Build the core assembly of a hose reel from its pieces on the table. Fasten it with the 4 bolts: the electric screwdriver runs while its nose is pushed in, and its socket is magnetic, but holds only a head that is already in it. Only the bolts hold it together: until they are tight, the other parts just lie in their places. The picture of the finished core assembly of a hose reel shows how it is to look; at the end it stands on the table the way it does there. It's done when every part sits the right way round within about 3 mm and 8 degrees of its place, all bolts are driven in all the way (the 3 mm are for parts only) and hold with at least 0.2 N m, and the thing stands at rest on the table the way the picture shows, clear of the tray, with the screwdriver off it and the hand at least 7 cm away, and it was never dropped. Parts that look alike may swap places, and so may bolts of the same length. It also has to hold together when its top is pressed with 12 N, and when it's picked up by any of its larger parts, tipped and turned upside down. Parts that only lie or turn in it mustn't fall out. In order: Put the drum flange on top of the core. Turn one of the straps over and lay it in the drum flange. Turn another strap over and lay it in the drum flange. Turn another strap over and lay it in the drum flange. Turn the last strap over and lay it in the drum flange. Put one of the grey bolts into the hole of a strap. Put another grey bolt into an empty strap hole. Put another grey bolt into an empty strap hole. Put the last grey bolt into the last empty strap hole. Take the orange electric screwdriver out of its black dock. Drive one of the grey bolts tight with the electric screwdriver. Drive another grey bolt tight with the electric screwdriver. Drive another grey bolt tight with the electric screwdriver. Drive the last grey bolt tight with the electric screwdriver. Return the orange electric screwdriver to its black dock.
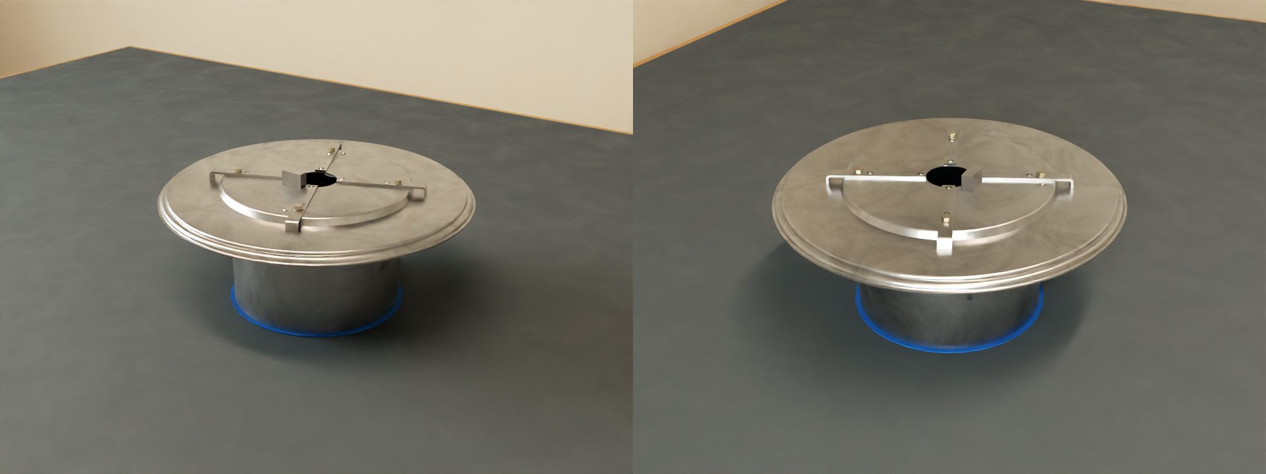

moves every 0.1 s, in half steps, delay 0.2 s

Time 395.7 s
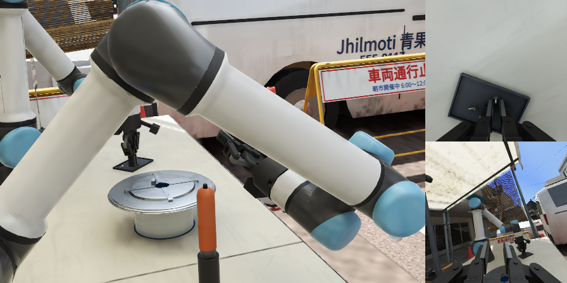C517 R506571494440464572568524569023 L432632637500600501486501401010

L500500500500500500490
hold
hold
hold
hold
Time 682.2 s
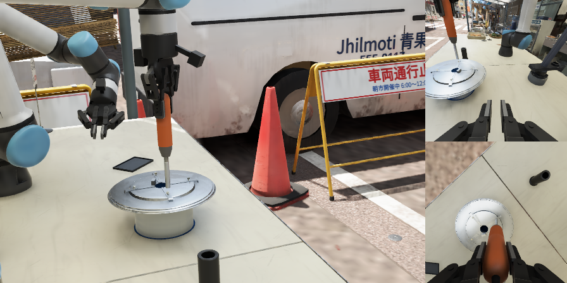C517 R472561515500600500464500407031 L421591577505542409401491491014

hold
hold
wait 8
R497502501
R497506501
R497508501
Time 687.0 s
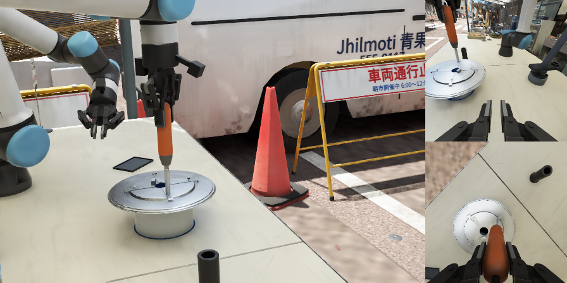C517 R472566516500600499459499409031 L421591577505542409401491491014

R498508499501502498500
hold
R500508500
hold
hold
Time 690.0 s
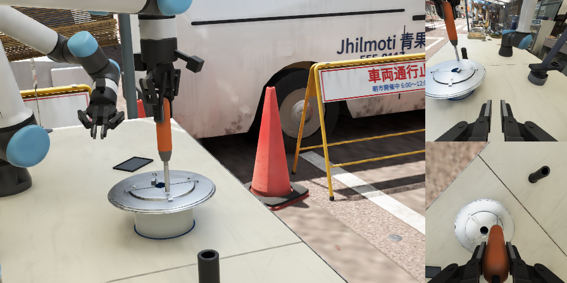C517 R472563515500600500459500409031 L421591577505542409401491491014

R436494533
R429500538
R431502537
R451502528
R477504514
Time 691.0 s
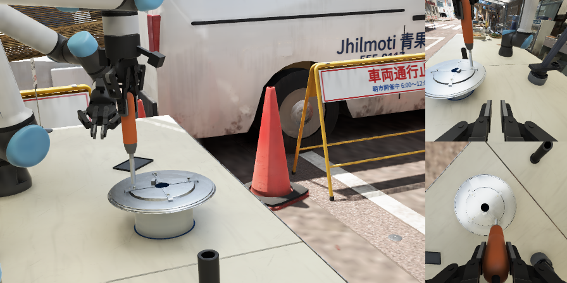C517 R452562526500600500459500409031 L421591577505542409401491491014

hold
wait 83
R500500500
R500504500
R500506500
R500506500
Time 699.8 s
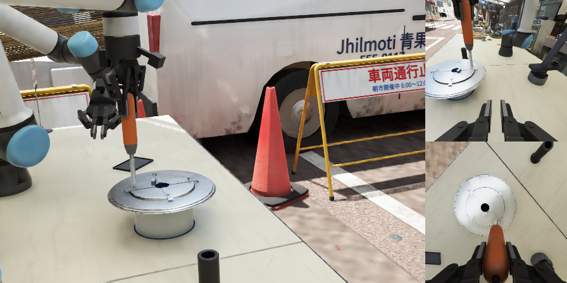C517 R452563526500600500459500409031 L421591577505542409401491491014

R500506500
R500508500
R499510502500502500500
hold
hold
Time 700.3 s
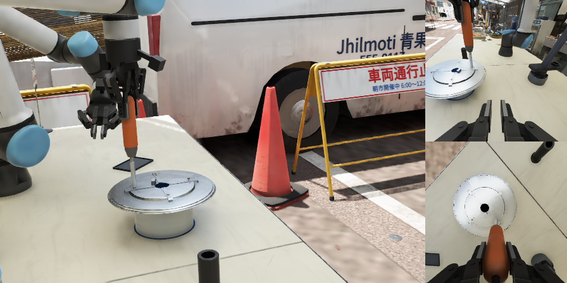C517 R452564526500600499459499409031 L421591577505542409401491491014

R498506499
R498508499
hold
R500508500
R500508500502502501500
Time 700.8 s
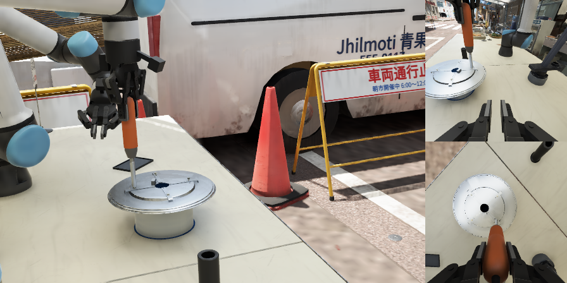C517 R451565526500600499458500409031 L421591577505542409401491491014

hold
hold
hold
hold
hold
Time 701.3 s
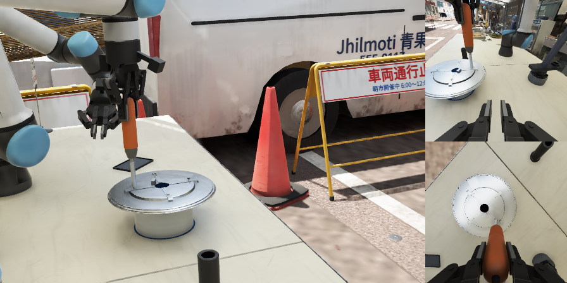C517 R452565526500600499457500410031 L421591577505542409401491491014

R499508502500502500500
hold
R500508500
hold
hold
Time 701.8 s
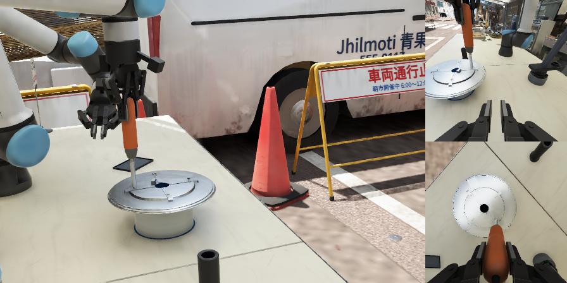C517 R451565526500600499456499410031 L421591577505542409401491491014

hold
R500506500502502501500
hold
R499508502
hold
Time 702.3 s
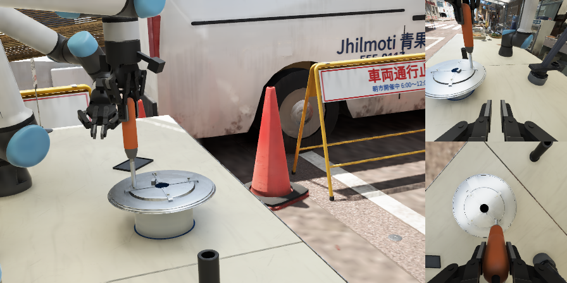C517 R452565526500600499456499410031 L421591577505542409401491491014

hold
hold
R498508499
R498508499502502501500
hold
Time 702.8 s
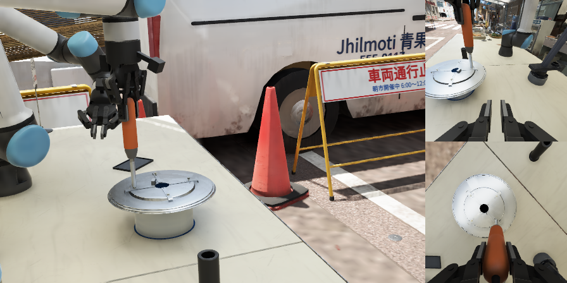C517 R452565526500600499456499410031 L421591577505542409401491491014

hold
hold
hold
hold
hold
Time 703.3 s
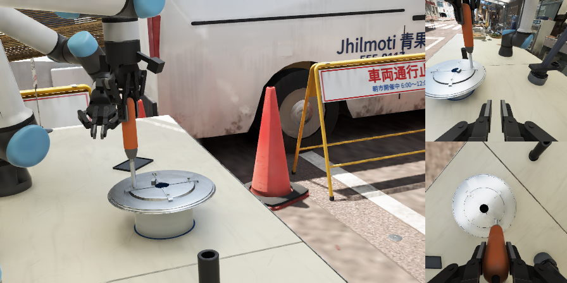C517 R452565526500600499455500411031 L421591577505542409401491491014

R499508502500502500500
hold
R500508500
hold
hold
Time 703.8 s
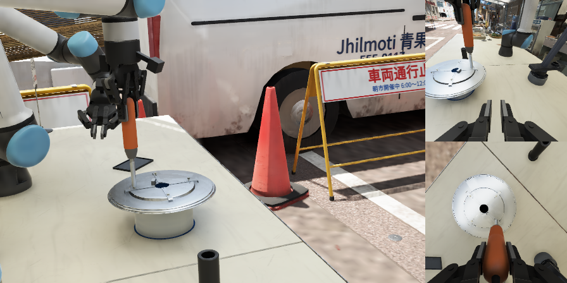C517 R451565526501600499454499411031 L421591577505542409401491491014

hold
R500508500502502501500
hold
hold
hold
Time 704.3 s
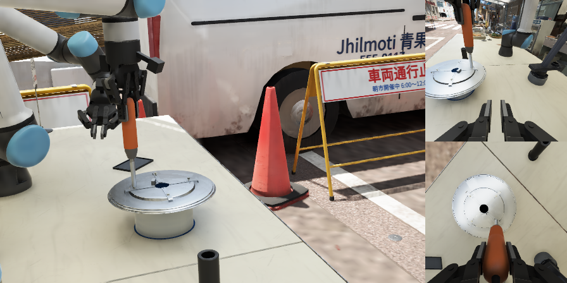C517 R452565526500600499454500411031 L421591577505542409401491491014

hold
hold
hold
R499508502500502500500
hold
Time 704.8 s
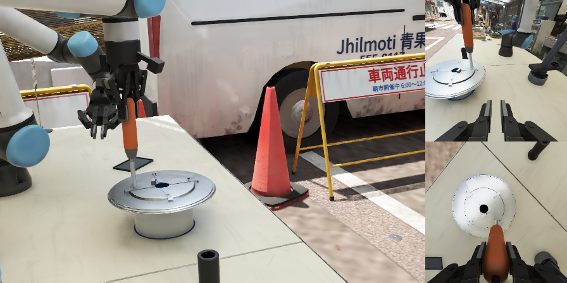C517 R452565526500600499453500411031 L421591577505542409401491491014

hold
hold
hold
R500508500502502501500
hold
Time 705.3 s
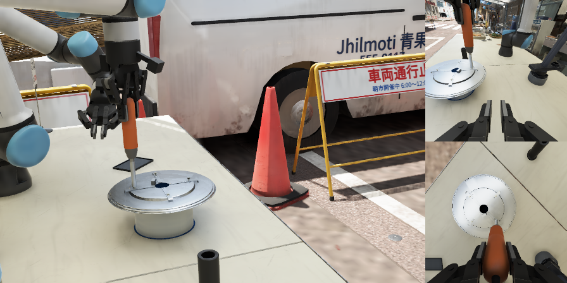C517 R452565526500600499453499412031 L421591577505542409401491491014

hold
hold
hold
hold
hold
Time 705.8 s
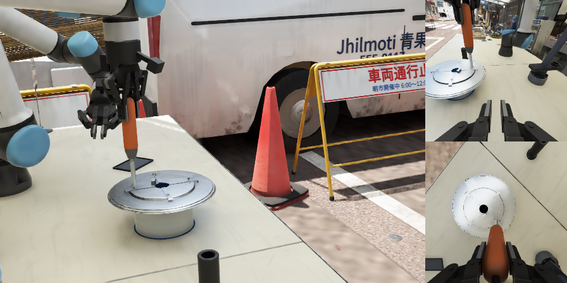C517 R452565526500600499452499412031 L421591577505542409401491491014

hold
hold
hold
hold
hold
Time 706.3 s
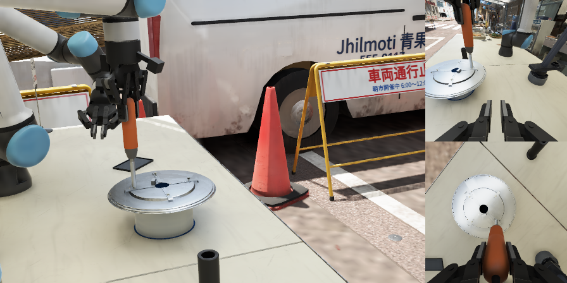C517 R452565526500600499452499412031 L421591577505542409401491491014

hold
hold
hold
hold
hold
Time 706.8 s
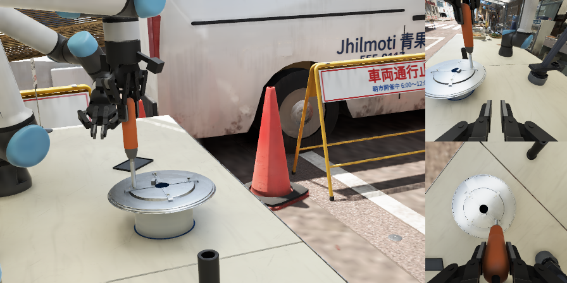C517 R452565526500600499452499412031 L421591577505542409401491491014

hold
R498508499502502501500
hold
hold
hold
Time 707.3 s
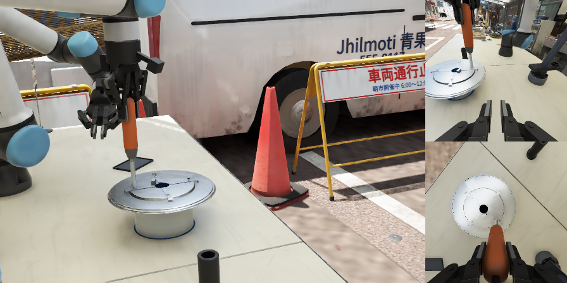C517 R452565526500600499452500413031 L421591577505542409401491491014

hold
hold
R499508502500502500500
hold
hold
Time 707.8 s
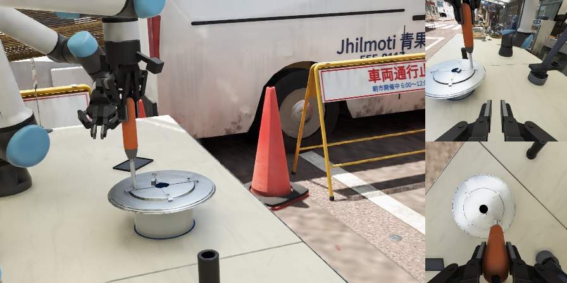C517 R452565526500600499451500413031 L421591577505542409401491491014

hold
hold
hold
R500508500502502501500
hold
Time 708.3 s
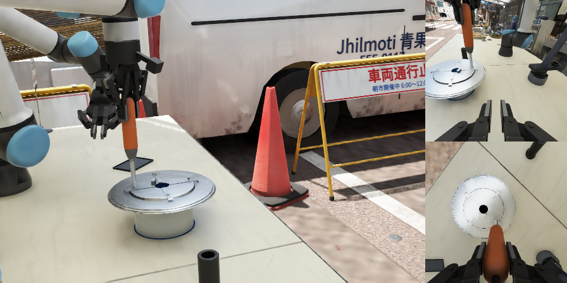C517 R451565526500600499450499413031 L421591577505542409401491491014

hold
hold
hold
hold
hold
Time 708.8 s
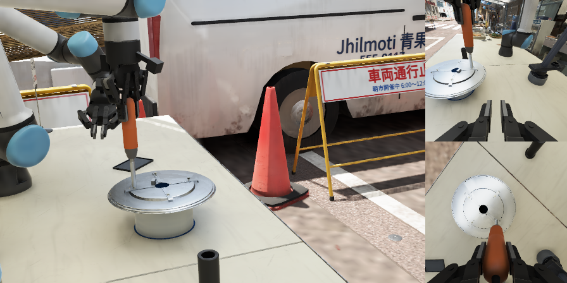C517 R452565526500600499450499414031 L421591577505542409401491491014

hold
R500508500502502501500
hold
hold
hold
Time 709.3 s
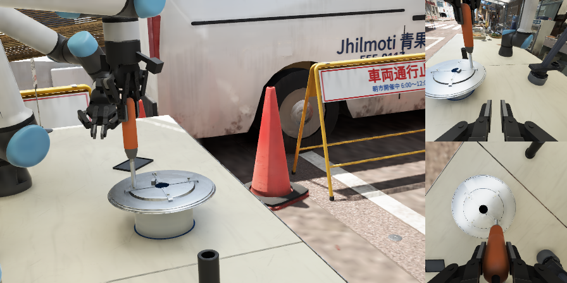C517 R452565526500600499449500414031 L421591577505542409401491491014

hold
R499506502500502500500
hold
R500508500
hold
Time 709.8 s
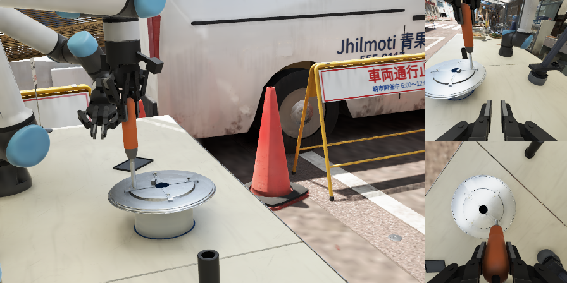C517 R452565526500600499449499414031 L421591577505542409401491490014

hold
hold
hold
R498508499502502501500
hold
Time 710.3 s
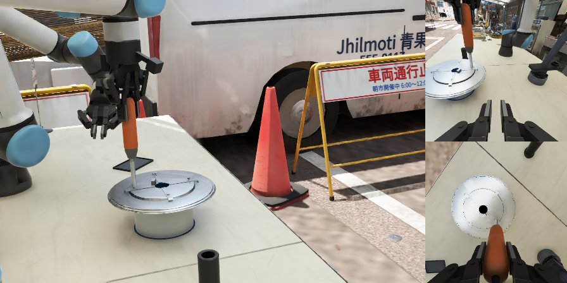C517 R452565526500600499448499414031 L421591577505542409401491491014

R499508502
hold
hold
hold
R498508499502502501500
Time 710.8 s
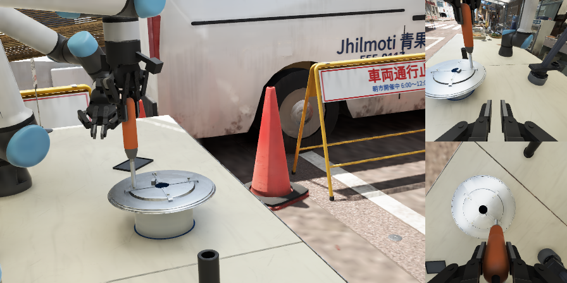C517 R452565526500600499448499415031 L421591577505542409401491491014

hold
hold
R499508502
hold
hold
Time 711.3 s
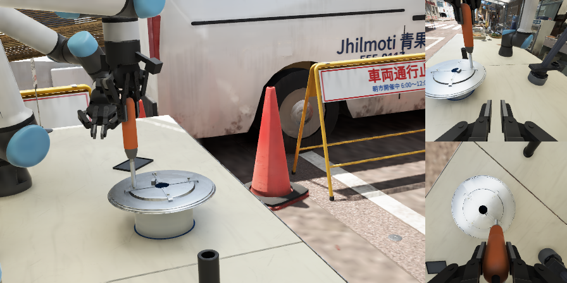C517 R452565526500600499447500415031 L421591577505542409401491490014

hold
hold
R500508500502502501500
hold
hold
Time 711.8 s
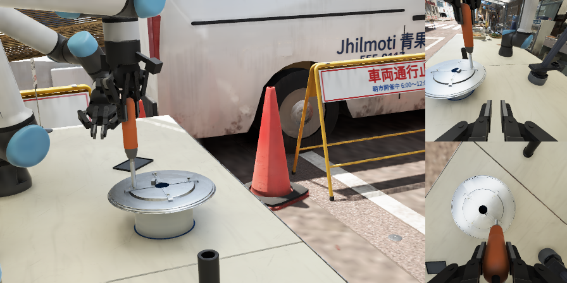C517 R452565526500600499447499415031 L421591577505542409401491491014

hold
hold
hold
hold
hold
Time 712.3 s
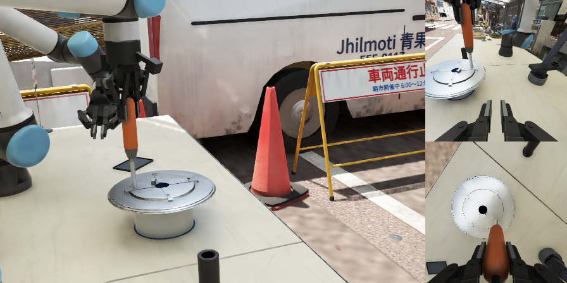C517 R452565526500600499446500416031 L421591577505542409401491491014

hold
hold
R499504502
R499502502
R499502502
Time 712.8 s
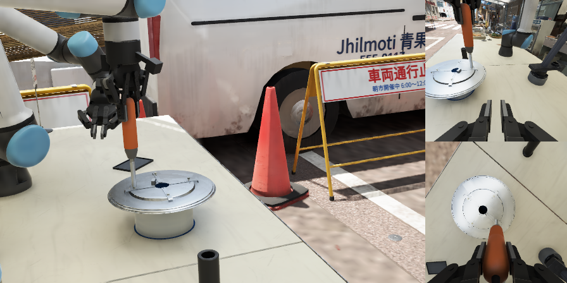C517 R452565526500600499446500416031 L421591577505542409401491491014

R499502502
R499502502
R499502502
hold
hold
